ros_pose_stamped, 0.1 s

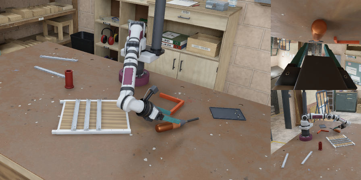R 311 377 60, -75 47 -46, -53 -85 0, 60. Camera 1260 739 690, -77 -44 -46, -52 85 6
pose: {position: {x: 0.3111, y: 0.3769, z: 0.0600}, orientation: {x: -0.823, y: 0.234, z: 0.498, w: 0.143}}
gripper: {position: 0.0597}

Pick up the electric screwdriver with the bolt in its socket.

pose: {position: {x: 0.3111, y: 0.3769, z: 0.0570}, orientation: {x: -0.823, y: 0.234, z: 0.498, w: 0.143}}
